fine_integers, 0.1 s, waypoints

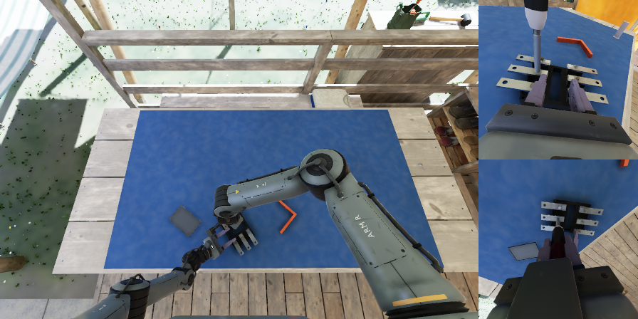R 287 35 213, 0 0 -100, -62 -78 1, 27. L 222 46 59, 52 -78 -36, -83 -56 1, 45. Base. Head 0 68. Camera 217 0 1067, 37 0 -93, 0 -100 0
28698,3536,21270,29588,-10373,-47,2679,22190,4552,5916,19621,-10376,13384,4479,0,0,0,-2,11873

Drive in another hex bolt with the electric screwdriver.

28670,3528,20721,29621,-10408,-17,855,21968,4802,5516,19714,-10607,13242,4566,72,0,0,-126,11866
